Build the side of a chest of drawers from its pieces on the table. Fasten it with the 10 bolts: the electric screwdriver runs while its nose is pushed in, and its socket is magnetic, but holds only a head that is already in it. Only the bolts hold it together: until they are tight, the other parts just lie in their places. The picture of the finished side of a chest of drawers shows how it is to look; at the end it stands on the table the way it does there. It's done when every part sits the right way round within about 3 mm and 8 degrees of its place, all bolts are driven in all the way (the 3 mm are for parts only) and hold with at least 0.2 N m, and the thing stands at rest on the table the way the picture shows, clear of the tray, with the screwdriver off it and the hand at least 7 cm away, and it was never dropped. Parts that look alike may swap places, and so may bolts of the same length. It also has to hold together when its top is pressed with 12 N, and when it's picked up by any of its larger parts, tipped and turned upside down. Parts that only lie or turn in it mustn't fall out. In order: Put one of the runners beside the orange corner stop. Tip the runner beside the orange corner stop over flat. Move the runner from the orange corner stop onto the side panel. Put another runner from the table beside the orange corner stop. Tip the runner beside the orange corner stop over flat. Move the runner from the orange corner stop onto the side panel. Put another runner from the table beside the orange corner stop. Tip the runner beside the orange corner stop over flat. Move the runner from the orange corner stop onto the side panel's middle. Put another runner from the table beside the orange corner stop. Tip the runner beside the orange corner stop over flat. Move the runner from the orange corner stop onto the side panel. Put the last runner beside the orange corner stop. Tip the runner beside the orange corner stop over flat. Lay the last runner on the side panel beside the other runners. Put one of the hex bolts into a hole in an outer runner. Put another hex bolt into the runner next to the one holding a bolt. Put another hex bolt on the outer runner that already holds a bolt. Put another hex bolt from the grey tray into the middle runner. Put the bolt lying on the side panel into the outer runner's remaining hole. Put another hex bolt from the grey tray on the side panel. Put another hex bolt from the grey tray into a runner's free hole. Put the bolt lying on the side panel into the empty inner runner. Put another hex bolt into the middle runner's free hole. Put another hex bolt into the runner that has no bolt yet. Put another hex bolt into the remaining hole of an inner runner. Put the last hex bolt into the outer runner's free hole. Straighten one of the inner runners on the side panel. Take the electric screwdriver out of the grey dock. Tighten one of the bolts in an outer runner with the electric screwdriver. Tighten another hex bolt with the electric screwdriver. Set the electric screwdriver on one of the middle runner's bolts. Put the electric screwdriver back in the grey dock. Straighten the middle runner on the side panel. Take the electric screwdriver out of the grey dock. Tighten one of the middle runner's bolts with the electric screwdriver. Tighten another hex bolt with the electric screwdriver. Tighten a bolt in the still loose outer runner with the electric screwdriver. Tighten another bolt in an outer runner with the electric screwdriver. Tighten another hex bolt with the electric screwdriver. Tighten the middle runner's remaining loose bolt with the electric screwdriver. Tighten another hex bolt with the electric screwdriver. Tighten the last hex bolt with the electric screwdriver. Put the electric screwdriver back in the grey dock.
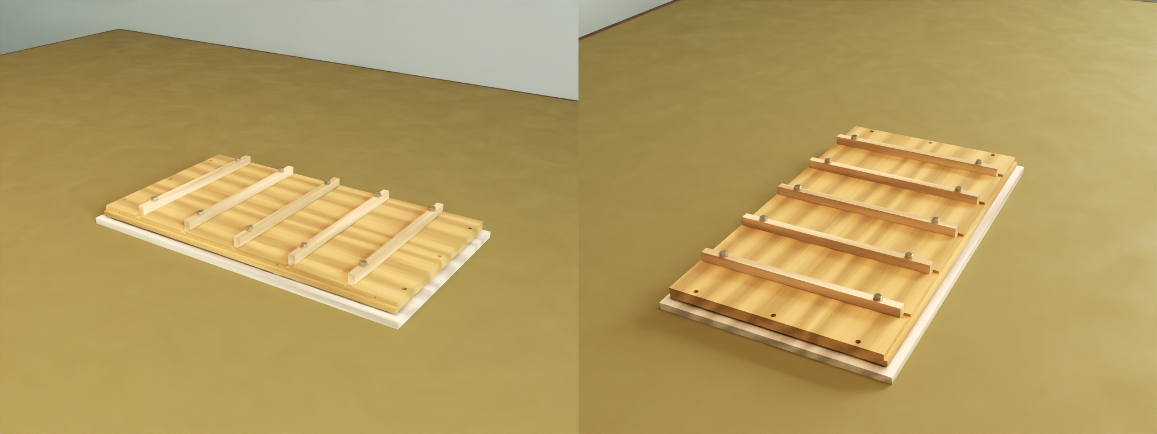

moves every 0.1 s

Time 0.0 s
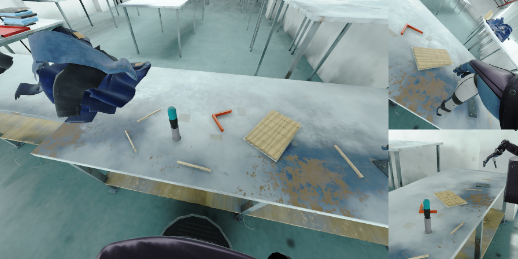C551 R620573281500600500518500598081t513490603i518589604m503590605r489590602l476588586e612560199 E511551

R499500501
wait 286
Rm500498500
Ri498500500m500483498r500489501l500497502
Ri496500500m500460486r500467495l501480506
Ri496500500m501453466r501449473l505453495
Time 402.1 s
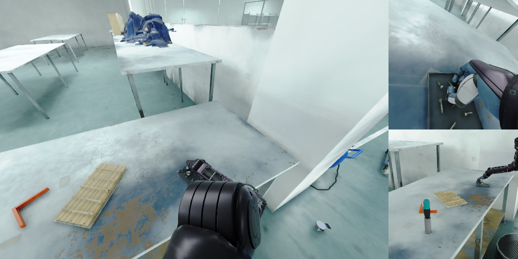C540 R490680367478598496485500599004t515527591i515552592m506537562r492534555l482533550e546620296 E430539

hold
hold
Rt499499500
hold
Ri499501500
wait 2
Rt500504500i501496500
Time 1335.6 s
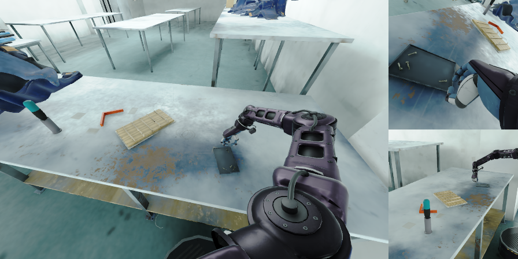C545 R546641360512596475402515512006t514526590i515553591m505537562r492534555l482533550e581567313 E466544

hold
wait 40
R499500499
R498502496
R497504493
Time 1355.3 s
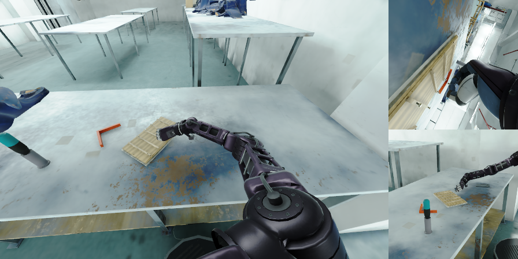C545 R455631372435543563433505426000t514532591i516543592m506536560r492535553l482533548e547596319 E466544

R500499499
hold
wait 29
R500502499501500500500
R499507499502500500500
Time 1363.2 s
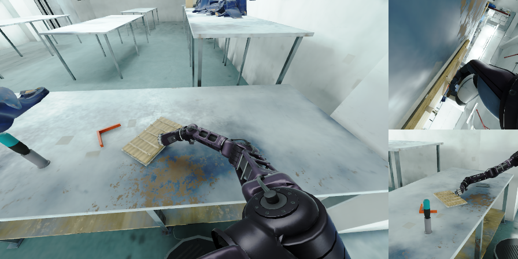C545 R455639372435538565432509427000t514533591i516543592m506536561r492534553l482533548e544602316 E466544

hold
hold
hold
hold
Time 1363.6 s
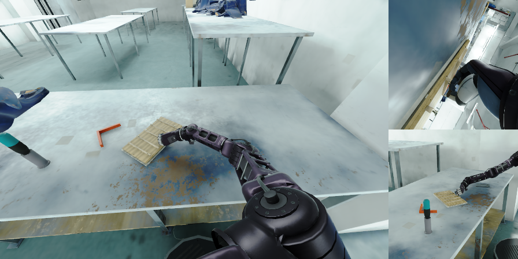C545 R455639372435538565432509427000t514533591i516543592m506536561r492534553l482533548e544602316 E466544

hold
hold
hold
hold
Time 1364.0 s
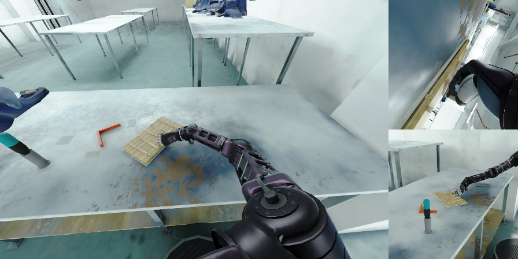C545 R455639372435538565432509427000t514533591i516543592m506536561r492534553l482533548e544602316 E466544

hold
hold
hold
hold
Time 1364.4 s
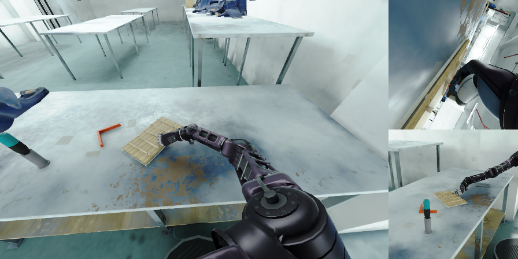C545 R455639372435538565432509427000t514533591i516543592m506536561r492534553l482533548e544602316 E466544

hold
hold
hold
hold
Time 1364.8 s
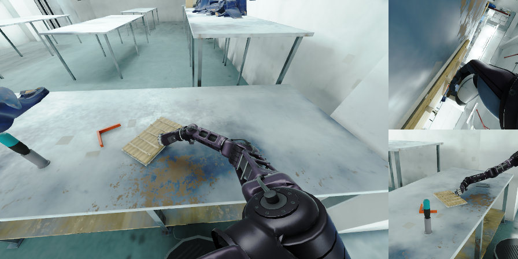C545 R455639372435538565432509427000t514533591i516543592m506536561r492534553l482533548e544602316 E466544

hold
Ri500501500r500499501
Rt500497499i499505500m500500501l500500501
Rt500494500i499509500m500500502r500500502
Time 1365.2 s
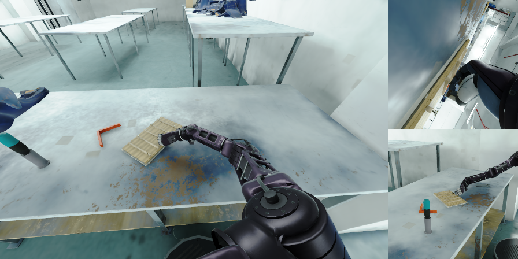C545 R455639372435538565432509427000t514533591i516544591m506536561r492534554l482533548e544602316 E466544

Rt500494500i499508500l500500501
hold
Rt500498500
hold
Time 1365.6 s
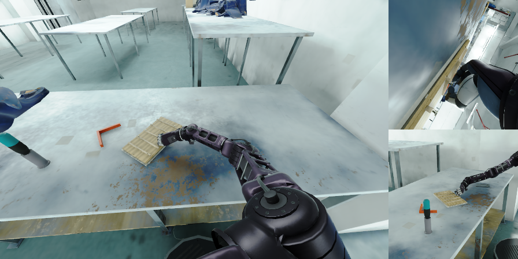C545 R455639372435538565432509427005t514527590i515552591m506536562r492534555l482533550e544602316 E466544

hold
hold
R499498499
R500496498
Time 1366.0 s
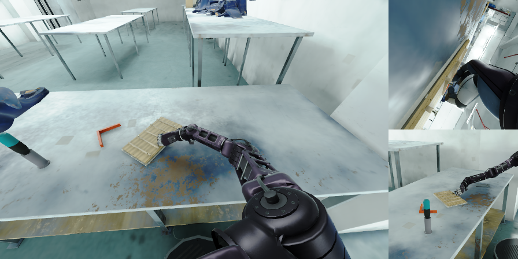C545 R455639372435538565432509427006t514526590i515552591m506536562r492534555l482533550e544602316 E466544

R502496497
R503496496
R504495495
R504492495
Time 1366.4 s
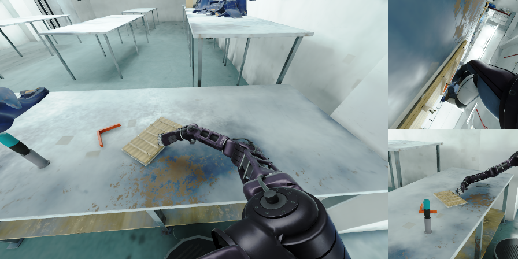C545 R456638371435538565432509427006t514526590i515552591m506536562r492534555l482533550e547601316 E466544

R504488495
R503486497
R501486498
R500490498
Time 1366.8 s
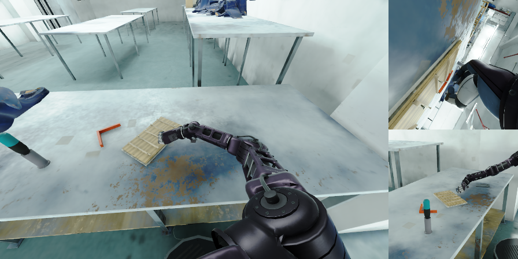C545 R458632370435538565432509427006t514526590i515552591m506536562r492534555l482533550e550598317 E466544

hold
R500499499
hold
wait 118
R500499499t500501500
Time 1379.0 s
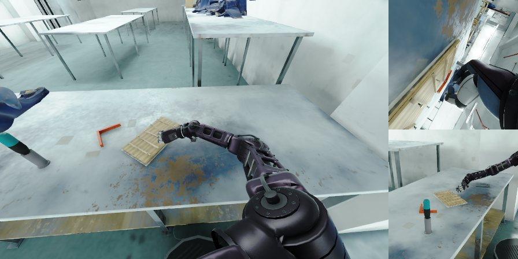C545 R458631370434538565432509427006t514526590i515552591m506536562r492534555l482533550e551597318 E466544

R505499498498502500500
R512498497495505500500
R521498496492508500500
R527499494490510500500
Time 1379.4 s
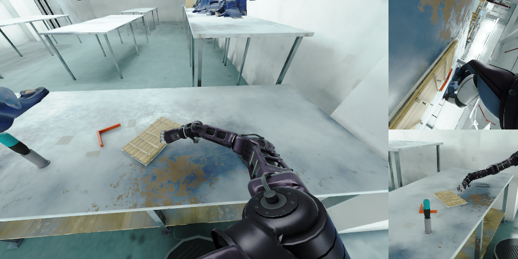C545 R463631369439543567428504431005t515527590i515552591m506536562r492534555l482533550e556595317 E466544

R531500492489512500500
R534500491488513500500
R537499490487514500500
R537497490486514500500
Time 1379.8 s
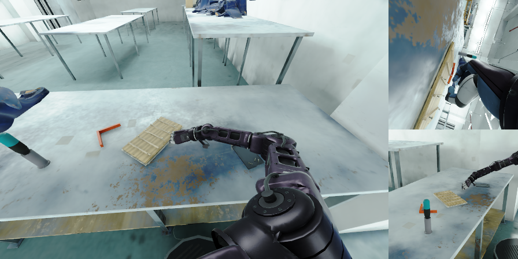C545 R477632366452554569416493446005t515527590i515552591m506536562r492534555l482533550e569588314 E466544

R536496491486514500500
R535496492487514500500
R534498493487513500500
R535499493486514499500
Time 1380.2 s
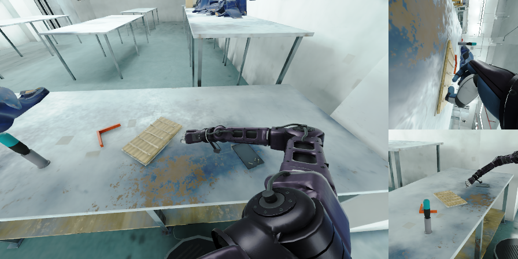C545 R493631363465568565407484466005t515527590i515552591m506536562r492534555l482533550e580576311 E466544

R536499493486514499500
R536498493487514500500
R537499492487514500500
R538499492487514499500
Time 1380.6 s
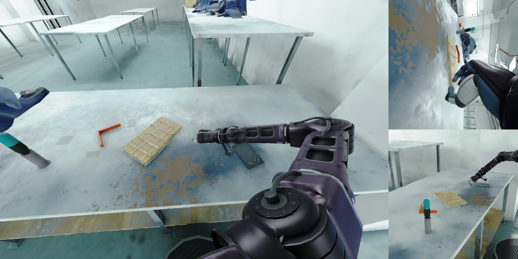C545 R509631360478580556403480490005t515527590i515552591m506536562r492534555l482533550e588565307 E466544

R538498493486514499500
R536498494486514500500
R535499494487514500500
R536500494487514500500
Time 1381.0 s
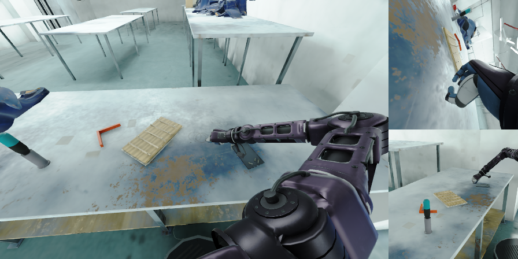C545 R526631357489590543403481514005t515527590i515552591m506536562r492534555l482533550e594557301 E466544

R535500494487513500500
R535501494486514499500
R537501493486514499500
R538500493486514499500
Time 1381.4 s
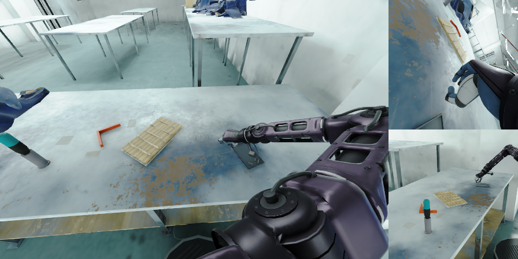C545 R541632354496597526408486536005t515527590i515552591m506536562r492534555l482533550e597550296 E466544

R537499492487514500500
R538500492487514500500
R537499492487514500500
R538499493486514499500
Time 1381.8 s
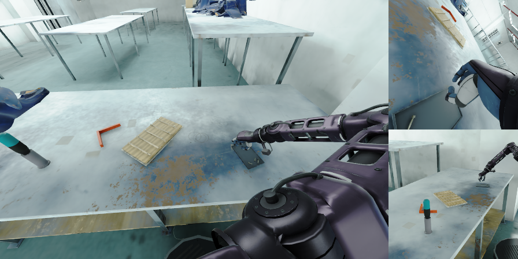C545 R558632350499600507417495556005t515527590i515552591m506536562r492534555l482533550e598544291 E466544

R539500493486514499500
R539501493486514499500
R535502494487513500500
R529504496489511500500
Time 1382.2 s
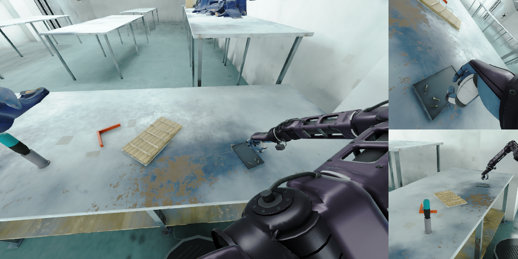C545 R574632347499599488430508571005t515527590i515552591m506536562r492534555l482533550e598541290 E466544

R522507497492509499500
R516510497494507499500
R510513498496504499500
R505515499
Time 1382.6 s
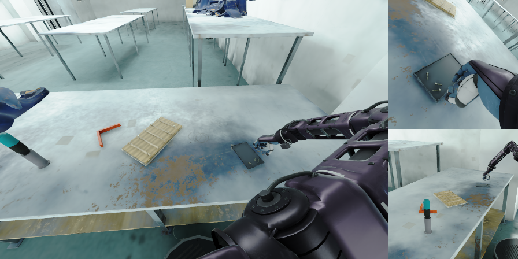C545 R582636346497598478438515577005t515527590i515552591m506536562r492534555l482533550e598543292 E466544

R501515499
R499512499
R498507499
hold
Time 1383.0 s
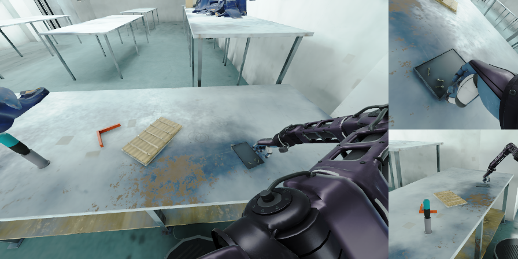C545 R582642345498598478438516577005t515527590i515552591m506536562r492534555l482533550e597546294 E466544

R499500500
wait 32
Rt500499500
R498501498501503501500
R496502497502506501500
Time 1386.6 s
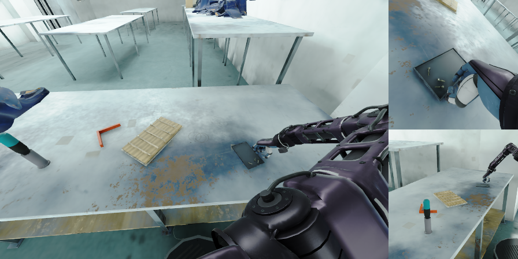C545 R582642345497598479439515578005t514526590i515552591m506536562r492534555l482533550e598546293 E466544

R492504495503509502500
R489506493504511502500
R489506493504510502500
R491505495503509502500
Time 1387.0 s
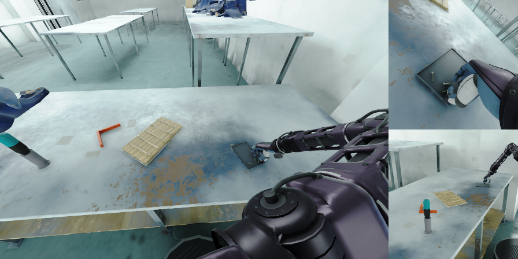C545 R578644343492598484450509586006t514526590i515552591m506536562r492534555l482533550e599546291 E466544

R494505497502506502500
R497506498501503501500
R498505499500501500500
R499504500
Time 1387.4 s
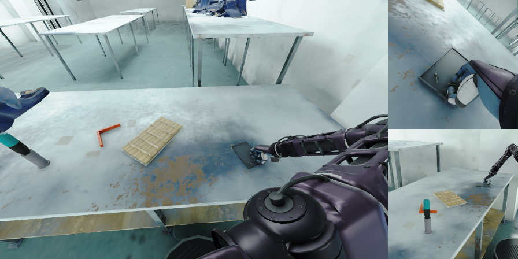C545 R577647342489598487455507589006t514526590i515552591m506536562r492534555l482533550e600548290 E466544

R499502500
hold
hold
hold
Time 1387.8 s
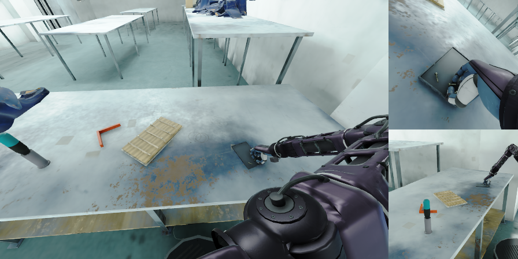C545 R577647342489598486455507589006t514526590i515552591m506536562r492534555l482533550e600549290 E466544

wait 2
R499500500
R499501500
hold
R499501499
Ri500501501
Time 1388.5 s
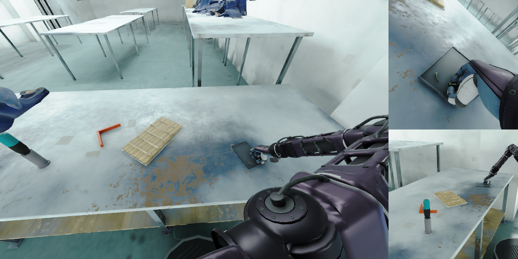C545 R577647342489598487455507589005t514526590i515552591m506536562r492534555l482533550e600549290 E466544

Rt500502500i500499501
Rt500505500i500496501
hold
R499501500i500496501
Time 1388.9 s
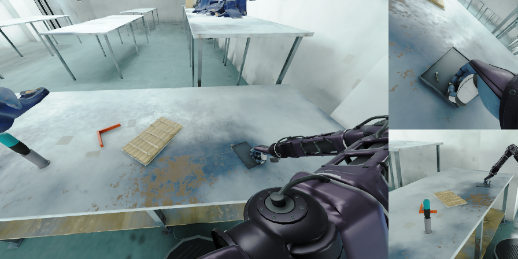C545 R577647342489599487455507589000t515530590i515549591m506536562r492534555l482533550e600549290 E466544

Rt500503500i500496501
Ri500496500
Rt500503500i500496500
Rt500503500
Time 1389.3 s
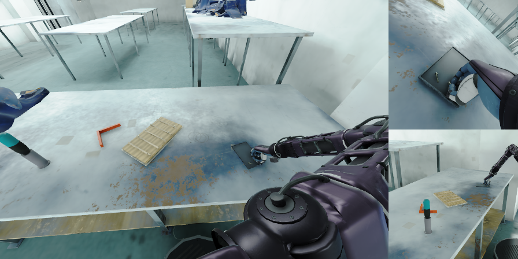C545 R577647343489598487455507589000t515533590i516544591m506536562r492534555l482533550e600549290 E466544

Rt500500499i500499500
Rt500501499i500499499m500500498r500500498l500500499
R499500500t500502499i500497499m500500497l500500498
Rr500500497
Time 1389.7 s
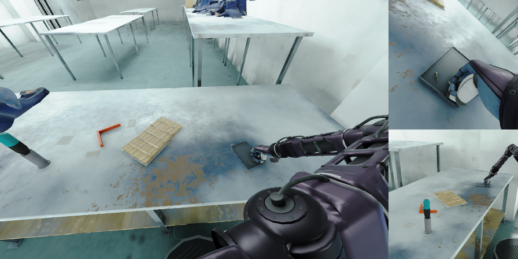C545 R577647342489598486455507589000t514533590i516544591m506536560r492534554l482533548e600549290 E466544

R499501500m500500498l500500498
R499501499m500500498r499500498
hold
hold
hold
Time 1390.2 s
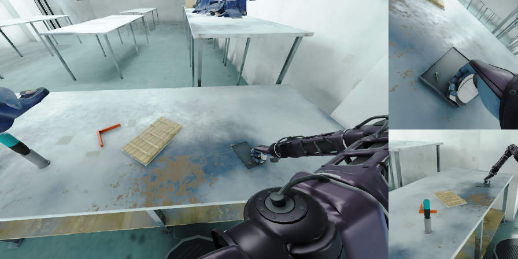C545 R577647342489598487455507589000t514533590i516544592m506536558r491534551l482533547e600549290 E466544

hold
Rm500500499
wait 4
R499498500t501501500
R499495500
R499488500m499500501
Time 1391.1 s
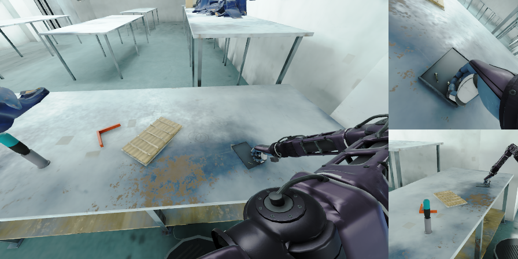C545 R577646342489598486455507589000t515533591i516543592m506536557r491534551l482533547e600548290 E466544

R498480501i500499499
R498475501
R498472500
R498474500r500500501
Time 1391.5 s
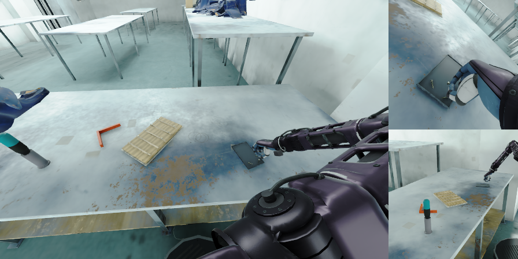C545 R577636343490599487455507589000t515533591i516544592m505536558r491534551l482533547e599540288 E466544

R498478500
R499485501
Rm500500501
hold
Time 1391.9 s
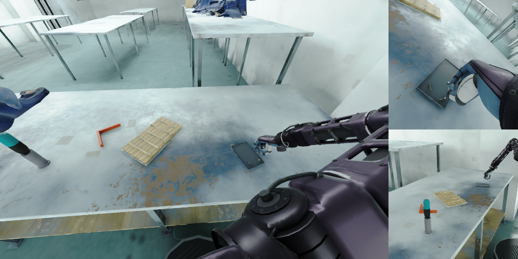C545 R577631343489599486455507589000t515533591i516544592m505536558r491534552l482533547e598535287 E466544

Ri501498499
hold
Ri500498499
Rl500500501
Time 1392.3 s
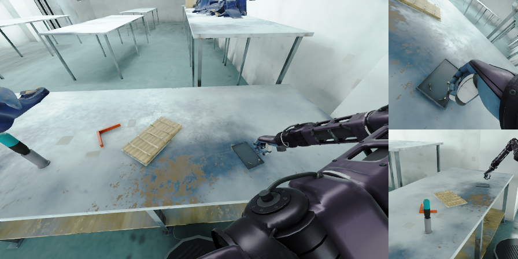C545 R576631343489598486455507589000t515533591i516544592m505536559r491534552l482533547e598535287 E466544

hold
hold
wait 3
Rt499501500
hold
